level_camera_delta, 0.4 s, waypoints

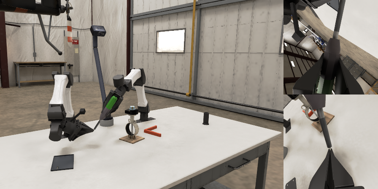R -263 408 1207, 75 53 41, 27 33 -91, 1. L -188 307 1193, -27 35 -90, 84 54 -4, 30. Camera 511, 0 17 99, 100 -2 0

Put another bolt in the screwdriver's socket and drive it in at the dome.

R500500500500500500514 L500500500500500500490
